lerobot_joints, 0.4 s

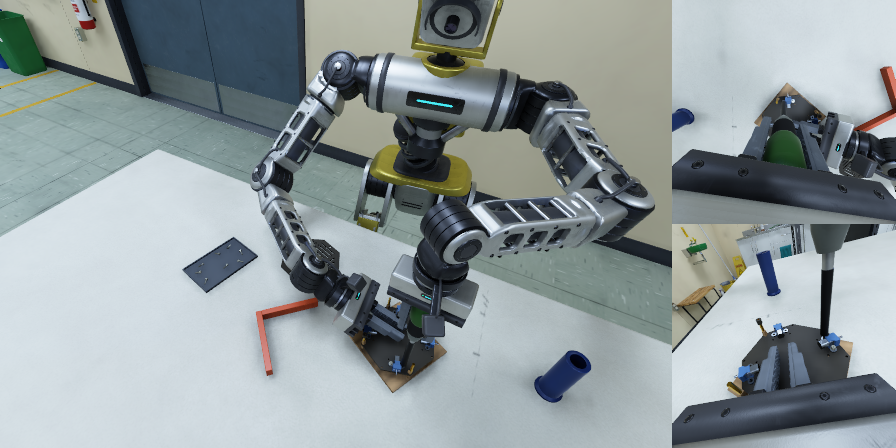R joints 40 25 -58 81 -73 47 -71, 465 43 39, 5 92 -39, 100 -5 1, 13. L joints 86 17 -80 72 -97 97 44, 527 67 164, 2 -1 -100, -17 -98 0, 36. Torso joints 358. Base. Camera 856 24 658, -70 -21 -68, -32 95 4
{"right_j1.pos": 40.0, "right_j2.pos": 25.5, "right_j3.pos": -57.7, "right_j4.pos": 81.1, "right_j5.pos": -73.3, "right_j6.pos": 46.6, "right_j7.pos": -70.8, "right_grip.pos": 12, "left_j1.pos": 86.3, "left_j2.pos": 16.8, "left_j3.pos": -79.7, "left_j4.pos": 71.8, "left_j5.pos": -96.8, "left_j6.pos": 96.8, "left_j7.pos": 44.1, "left_grip.pos": 33, "t1.pos": 357.6, "forward.pos": 0.0, "left.pos": 0.0, "turn_left.pos": 0.0}

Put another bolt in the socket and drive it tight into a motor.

{"right_j1.pos": 40.0, "right_j2.pos": 25.5, "right_j3.pos": -57.7, "right_j4.pos": 81.2, "right_j5.pos": -73.3, "right_j6.pos": 46.5, "right_j7.pos": -70.8, "right_grip.pos": 12, "left_j1.pos": 86.1, "left_j2.pos": 16.8, "left_j3.pos": -79.7, "left_j4.pos": 71.8, "left_j5.pos": -96.9, "left_j6.pos": 96.6, "left_j7.pos": 44.1, "left_grip.pos": 24, "t1.pos": 357.7, "forward.pos": 0.0, "left.pos": -0.1, "turn_left.pos": 0.0}
